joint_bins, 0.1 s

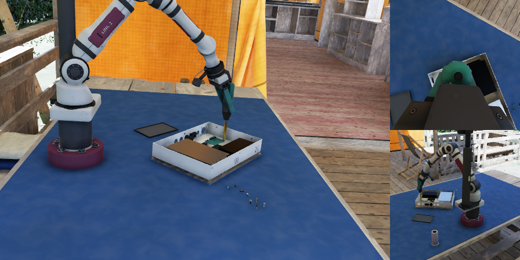R joints -18 33 98 1 26 -19, 498 172 145, 41 18 -90, 41 -91 1, 34. Camera 283 -1167 557, 7 93 -35, 100 -5 8

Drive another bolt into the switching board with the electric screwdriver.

128 128 128 128 128 128 1
